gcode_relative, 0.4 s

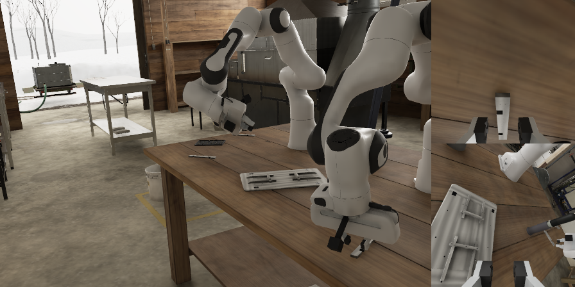R 520 -74 214, -61 64 -48, 29 73 61, 22. L 605 534 38, -25 -10 -96, 38 -93 0, 31. Camera 1281 1202 523, -42 -87 -24, -89 45 -6

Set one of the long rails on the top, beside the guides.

T2 G91 G1 X1.7 Y0.2 Z-16.2 A0.0 B0.2 C0.0 S31.0
